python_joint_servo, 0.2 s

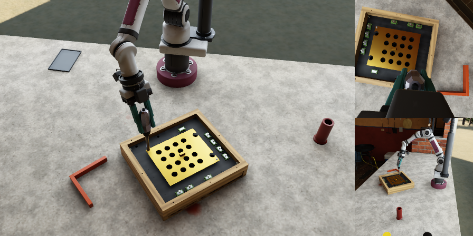R joints 12 27 99 9 53 -86, 459 -23 178, 24 25 -94, 70 -71 -1, 29. Camera 1135 169 966, -67 -10 -73, -15 99 0
arm.servo_j([0.204, 0.468, 1.722, 0.165, 0.929, -1.503])
arm.gripper.move(0.029)

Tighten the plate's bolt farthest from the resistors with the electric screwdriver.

arm.servo_j([0.204, 0.472, 1.724, 0.170, 0.923, -1.506])
arm.gripper.move(0.000)
